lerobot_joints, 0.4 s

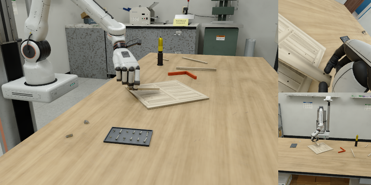R joints -7 12 120 -67 47 88, 603 -44 805, 1 -2 -100, 62 -78 2, 13, tips 24 42 154, 25 89 156, 9 64 89, -14 61 79, -31 59 72. Torso joints 380. Base. Camera 941 -1023 1167, -28 90 -34, 96 29 -1
{"j1.pos": -6.7, "j2.pos": 11.9, "j3.pos": 120.1, "j4.pos": -67.4, "j5.pos": 46.5, "j6.pos": 87.6, "grip.pos": 9, "thumb_x.pos": 23.7, "thumb_y.pos": 42.3, "thumb_z.pos": 153.9, "index_x.pos": 24.8, "index_y.pos": 88.6, "index_z.pos": 155.9, "middle_x.pos": 8.8, "middle_y.pos": 63.9, "middle_z.pos": 88.9, "ring_x.pos": -14.2, "ring_y.pos": 60.8, "ring_z.pos": 79.4, "little_x.pos": -31.2, "little_y.pos": 59.2, "little_z.pos": 72.1, "t1.pos": 380.0, "forward.pos": 0.0, "left.pos": 0.0, "turn_left.pos": 0.0}

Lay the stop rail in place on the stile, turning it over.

{"j1.pos": -6.6, "j2.pos": 13.0, "j3.pos": 120.6, "j4.pos": -68.6, "j5.pos": 45.4, "j6.pos": 89.9, "grip.pos": 0, "thumb_x.pos": 24.5, "thumb_y.pos": 50.3, "thumb_z.pos": 150.9, "index_x.pos": 26.0, "index_y.pos": 81.1, "index_z.pos": 152.8, "middle_x.pos": 8.9, "middle_y.pos": 64.0, "middle_z.pos": 88.8, "ring_x.pos": -14.4, "ring_y.pos": 61.2, "ring_z.pos": 79.1, "little_x.pos": -30.6, "little_y.pos": 59.2, "little_z.pos": 72.1, "t1.pos": 380.0, "forward.pos": 0.2, "left.pos": 0.2, "turn_left.pos": 0.0}
